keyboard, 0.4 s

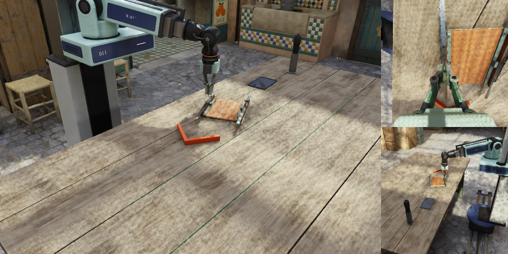R 78 529 1244, 0 100 0, 95 0 -32, 5. Base. Camera 610, 0 50 87, 100 0 0

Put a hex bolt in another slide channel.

> f13 s1 x3
